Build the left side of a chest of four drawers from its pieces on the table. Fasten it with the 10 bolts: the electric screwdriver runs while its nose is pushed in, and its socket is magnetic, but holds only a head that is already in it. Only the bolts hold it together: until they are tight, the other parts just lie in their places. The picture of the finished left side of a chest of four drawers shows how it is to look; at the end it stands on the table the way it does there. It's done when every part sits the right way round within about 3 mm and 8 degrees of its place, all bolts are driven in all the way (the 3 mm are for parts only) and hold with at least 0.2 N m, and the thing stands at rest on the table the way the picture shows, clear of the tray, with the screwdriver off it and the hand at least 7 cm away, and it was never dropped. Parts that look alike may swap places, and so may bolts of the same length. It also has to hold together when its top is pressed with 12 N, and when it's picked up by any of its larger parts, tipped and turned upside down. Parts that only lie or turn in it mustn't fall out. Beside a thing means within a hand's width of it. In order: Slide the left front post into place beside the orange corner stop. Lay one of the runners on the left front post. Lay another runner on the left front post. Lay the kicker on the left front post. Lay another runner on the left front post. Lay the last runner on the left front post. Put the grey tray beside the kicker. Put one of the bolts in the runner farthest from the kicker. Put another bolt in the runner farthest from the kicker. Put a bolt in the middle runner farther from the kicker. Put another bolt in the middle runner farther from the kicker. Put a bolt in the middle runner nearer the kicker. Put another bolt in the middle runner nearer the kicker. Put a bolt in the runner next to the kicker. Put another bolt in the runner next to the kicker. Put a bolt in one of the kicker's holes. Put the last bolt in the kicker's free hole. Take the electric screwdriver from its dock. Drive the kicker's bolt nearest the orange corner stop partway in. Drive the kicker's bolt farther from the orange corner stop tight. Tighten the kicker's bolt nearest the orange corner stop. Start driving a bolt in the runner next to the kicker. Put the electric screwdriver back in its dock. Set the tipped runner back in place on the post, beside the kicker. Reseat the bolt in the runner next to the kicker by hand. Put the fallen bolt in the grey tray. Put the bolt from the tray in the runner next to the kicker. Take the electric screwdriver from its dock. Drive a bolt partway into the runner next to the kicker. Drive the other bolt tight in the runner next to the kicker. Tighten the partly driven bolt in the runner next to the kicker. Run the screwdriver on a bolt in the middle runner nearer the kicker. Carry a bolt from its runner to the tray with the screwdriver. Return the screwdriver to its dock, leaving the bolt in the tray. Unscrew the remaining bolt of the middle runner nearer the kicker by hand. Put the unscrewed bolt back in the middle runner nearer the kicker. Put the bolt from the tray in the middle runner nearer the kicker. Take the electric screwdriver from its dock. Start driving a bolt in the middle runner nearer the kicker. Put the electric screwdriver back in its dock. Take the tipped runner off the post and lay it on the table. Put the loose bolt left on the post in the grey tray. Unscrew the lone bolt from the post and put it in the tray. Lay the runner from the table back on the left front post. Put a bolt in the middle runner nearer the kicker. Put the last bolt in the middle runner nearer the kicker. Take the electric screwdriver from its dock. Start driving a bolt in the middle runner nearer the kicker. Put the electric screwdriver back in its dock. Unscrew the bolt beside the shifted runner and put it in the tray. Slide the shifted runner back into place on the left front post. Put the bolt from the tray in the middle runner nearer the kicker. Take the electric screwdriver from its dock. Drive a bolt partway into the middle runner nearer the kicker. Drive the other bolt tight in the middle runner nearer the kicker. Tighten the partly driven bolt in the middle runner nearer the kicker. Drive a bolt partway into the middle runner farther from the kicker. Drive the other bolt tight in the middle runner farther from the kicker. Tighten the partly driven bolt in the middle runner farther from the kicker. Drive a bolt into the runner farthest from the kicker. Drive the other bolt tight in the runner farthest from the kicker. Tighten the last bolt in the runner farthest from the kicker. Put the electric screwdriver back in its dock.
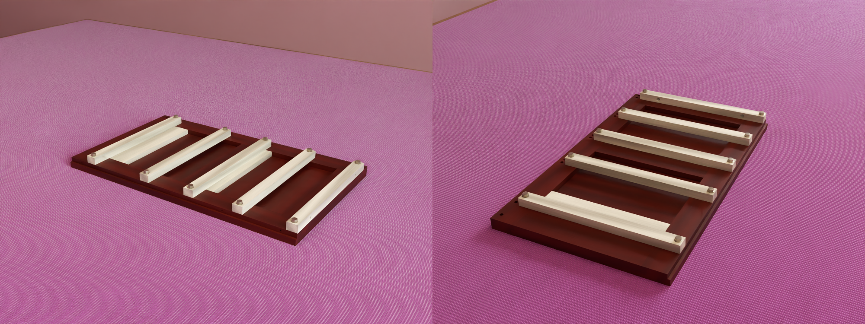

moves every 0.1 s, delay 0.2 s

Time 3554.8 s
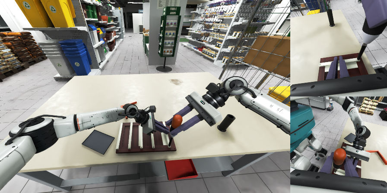C538 R526590309426564480475501597036e624564268 L533625332574568503505498400008e421567290 E496538

hold
R500500500
hold
hold
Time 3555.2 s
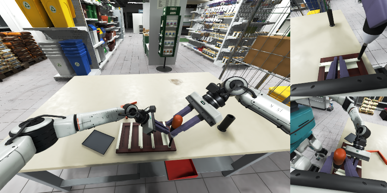C538 R526590309426564480475501597036e624564267 L533625332574568503505498400008e421567290 E496538

hold
hold
hold
hold
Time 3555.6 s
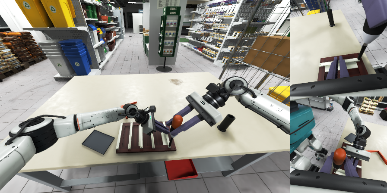C538 R526590309426564480475501597036e624564268 L533625332574568503505498400008e421567290 E496538

hold
hold
hold
hold
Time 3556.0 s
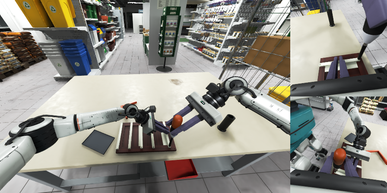C538 R526590309426564480475501597036e624564268 L533625332574568503505498400008e421567290 E496538

hold
hold
hold
hold
